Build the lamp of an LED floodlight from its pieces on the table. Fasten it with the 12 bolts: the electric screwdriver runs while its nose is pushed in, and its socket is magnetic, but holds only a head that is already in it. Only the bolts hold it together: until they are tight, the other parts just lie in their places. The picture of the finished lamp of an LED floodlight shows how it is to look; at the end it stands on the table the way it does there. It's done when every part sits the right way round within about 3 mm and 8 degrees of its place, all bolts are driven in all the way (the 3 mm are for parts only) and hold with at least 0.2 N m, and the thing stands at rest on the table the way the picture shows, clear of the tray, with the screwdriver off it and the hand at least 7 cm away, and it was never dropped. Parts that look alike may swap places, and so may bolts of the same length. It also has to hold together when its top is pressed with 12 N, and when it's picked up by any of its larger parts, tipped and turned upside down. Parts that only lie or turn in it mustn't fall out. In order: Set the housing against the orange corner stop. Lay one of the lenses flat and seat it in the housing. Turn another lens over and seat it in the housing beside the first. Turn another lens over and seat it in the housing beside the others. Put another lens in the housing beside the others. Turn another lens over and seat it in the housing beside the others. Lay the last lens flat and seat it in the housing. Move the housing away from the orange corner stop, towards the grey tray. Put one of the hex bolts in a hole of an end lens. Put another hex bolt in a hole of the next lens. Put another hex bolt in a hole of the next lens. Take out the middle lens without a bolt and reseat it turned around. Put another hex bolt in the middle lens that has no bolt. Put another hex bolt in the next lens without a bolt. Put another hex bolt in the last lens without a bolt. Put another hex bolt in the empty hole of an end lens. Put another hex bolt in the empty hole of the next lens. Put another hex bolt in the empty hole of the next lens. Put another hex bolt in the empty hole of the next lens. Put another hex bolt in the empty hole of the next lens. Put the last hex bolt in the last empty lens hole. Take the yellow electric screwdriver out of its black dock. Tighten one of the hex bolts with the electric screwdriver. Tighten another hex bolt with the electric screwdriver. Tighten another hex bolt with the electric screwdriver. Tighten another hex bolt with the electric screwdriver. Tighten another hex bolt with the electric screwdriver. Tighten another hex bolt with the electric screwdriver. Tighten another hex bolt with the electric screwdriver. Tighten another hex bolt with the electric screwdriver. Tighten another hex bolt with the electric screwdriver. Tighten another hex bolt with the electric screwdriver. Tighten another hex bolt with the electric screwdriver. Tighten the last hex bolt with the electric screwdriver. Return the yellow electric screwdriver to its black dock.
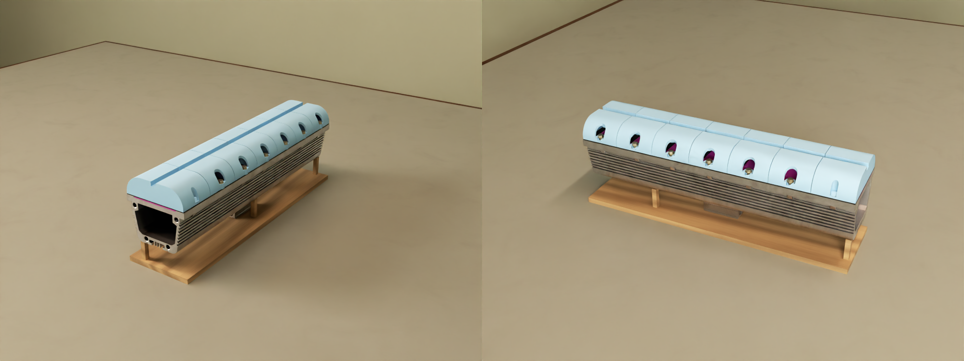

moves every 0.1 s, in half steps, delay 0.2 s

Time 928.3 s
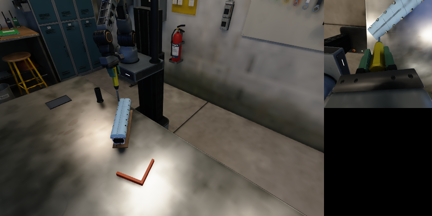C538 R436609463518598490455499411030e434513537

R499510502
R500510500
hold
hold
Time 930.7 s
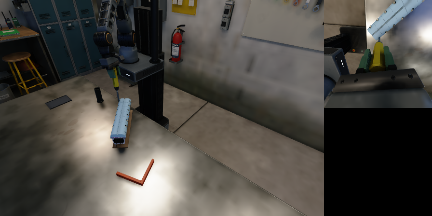C538 R436610462518598491455500411030e434513536

hold
hold
hold
hold
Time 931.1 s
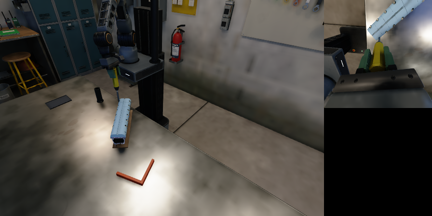C538 R436610462518598491455500411030e434513536

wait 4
R500508500
hold
R500508500
R500510500
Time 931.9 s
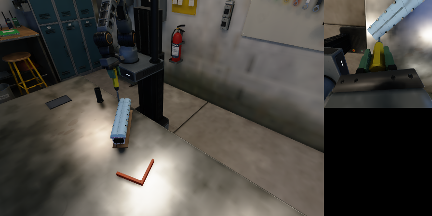C538 R436611462518598491455500411030e434513536

hold
hold
R500510500
hold
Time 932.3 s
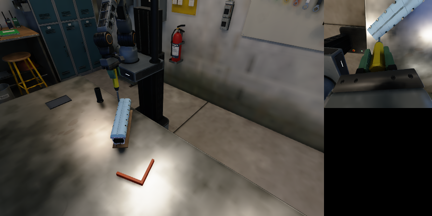C538 R436611462518598491455500410030e434513536

R500510500
hold
R500510500
hold
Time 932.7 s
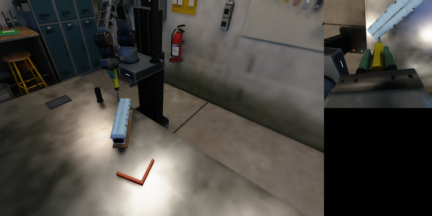C538 R436611462518598491455499410030e434513536

R500512500
hold
hold
hold
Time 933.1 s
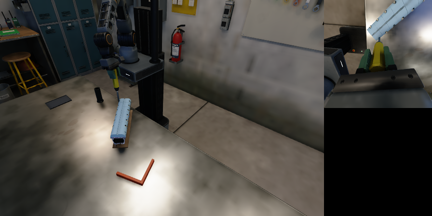C538 R436611462518598491455499410030e434514536

hold
hold
hold
hold
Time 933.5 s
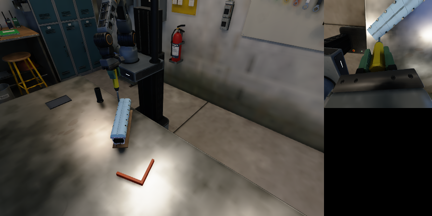C538 R436612462518598491455499410030e434514536

hold
R500512500
hold
hold
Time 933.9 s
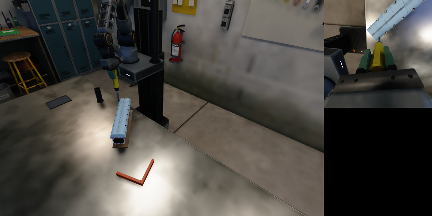C538 R436612462518598491455499410030e434514536

hold
hold
hold
hold
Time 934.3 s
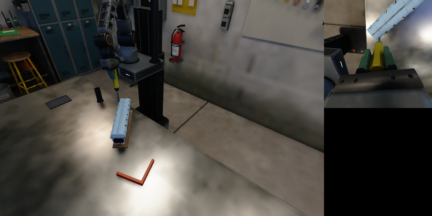C538 R436612462518598491455499411030e434514536

hold
hold
R500510500
R500514500
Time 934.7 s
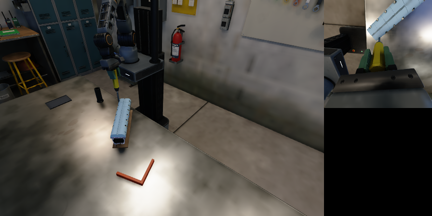C538 R436612462518598491456499410030e434514535

R500512500
R502510501500500500500
hold
hold
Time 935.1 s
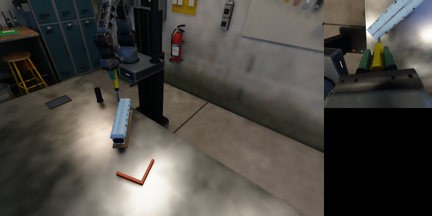C538 R436612462518598491455499410030e434514536

R500510500
hold
hold
hold
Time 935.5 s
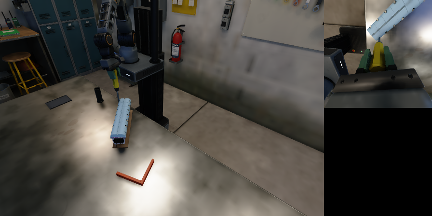C538 R436612462518598491456499410030e434514536

hold
hold
hold
hold
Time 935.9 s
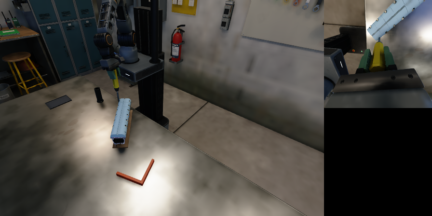C538 R436612462518598491456499410030e434514535

hold
hold
hold
hold
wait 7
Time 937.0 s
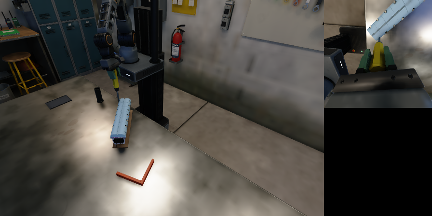C538 R436612462518598491456499410030e434514535

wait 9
R500500500
R502488501
R501474498
R502462494
R502470472
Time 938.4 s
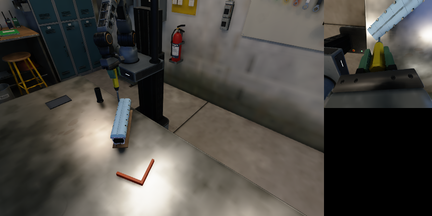C538 R436609462518598491456499410030e434513537

R505488448
R504500447
R502504465
R500502486
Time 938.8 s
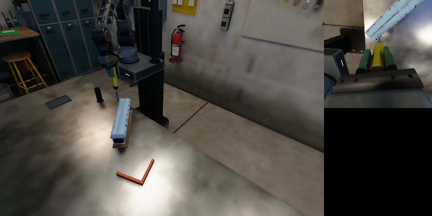C538 R437606454518598491456500410030e434515532

R501500496
hold
hold
hold
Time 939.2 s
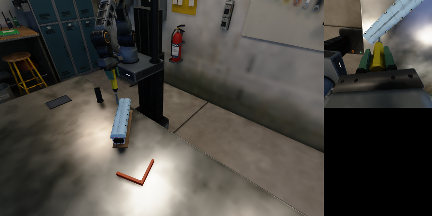C538 R437606452518598491456500410030e434516530

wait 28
R498502499
R497508498
R496510499
R497510501
R499508502
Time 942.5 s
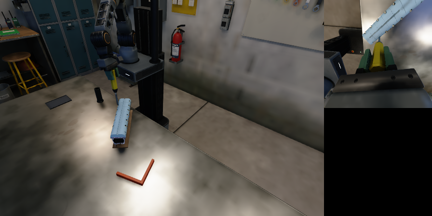C538 R436608451518598490456499410030e434517529

R500508500
R500506500
R500510500
R500510500
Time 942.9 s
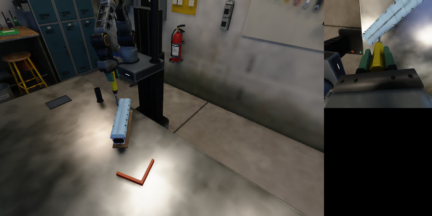C538 R436609451518598491456500410030e433517528

hold
hold
hold
hold
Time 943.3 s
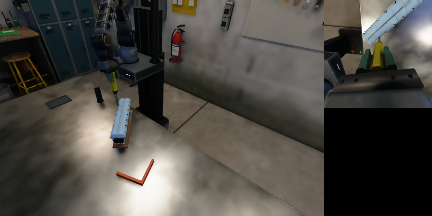C538 R436610451518598491456500410029e433517528

hold
hold
hold
hold
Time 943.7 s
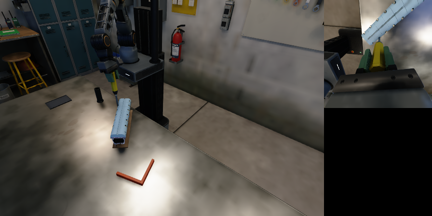C538 R436610451518598491455500410030e433517528

hold
hold
hold
hold
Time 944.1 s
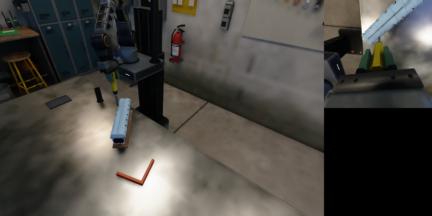C538 R436610451518598491455500410030e433517528

hold
hold
hold
hold
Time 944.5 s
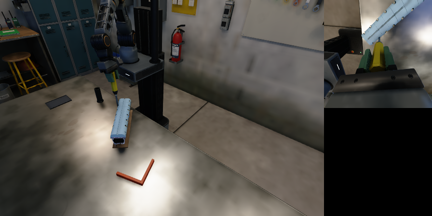C538 R436610451518598491455500410030e433517528

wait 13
R500506500
R500510500
hold
R500508500
R500510500
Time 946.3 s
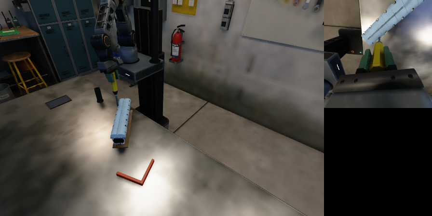C538 R436611451518598491456500410030e433517528

hold
R500510500
hold
R500510500
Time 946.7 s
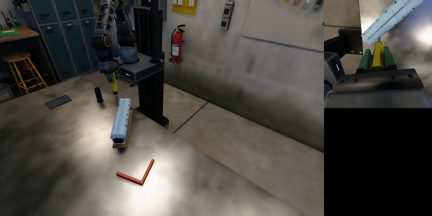C538 R436611451518598491456500410030e433517527

R500512500
hold
hold
hold
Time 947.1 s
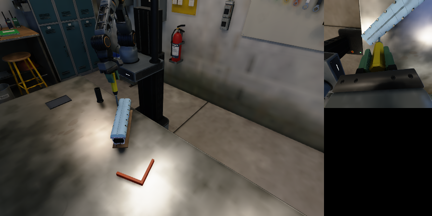C538 R436611451518598491455500410030e433518527

hold
R500512500
hold
hold
